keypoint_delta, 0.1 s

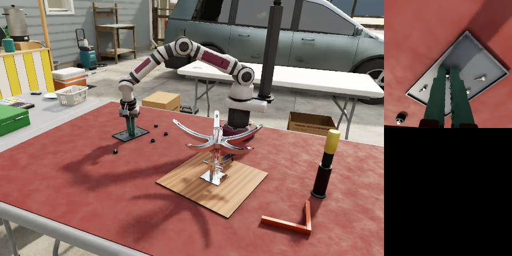R -261 541 1149, 1 99 15, -100 0 6, 6. Camera 557, 1 40 92, 100 -3 0

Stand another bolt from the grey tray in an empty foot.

R501488502494500495506500495
